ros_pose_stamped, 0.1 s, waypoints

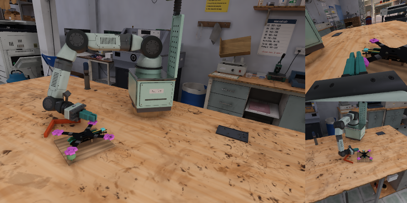R 311 173 828, -82 57 -12, 57 82 0, 6. Camera 286 953 1220, -29 -88 -37, -96 29 7
pose: {position: {x: 0.3111, y: 0.1727, z: 0.8275}, orientation: {x: -0.223, y: -0.715, z: -0.198, w: 0.632}}
gripper: {position: 0.0060}

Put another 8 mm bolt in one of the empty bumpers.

pose: {position: {x: 0.3117, y: 0.1726, z: 0.8270}, orientation: {x: -0.223, y: -0.716, z: -0.198, w: 0.631}}
gripper: {position: 0.0210}
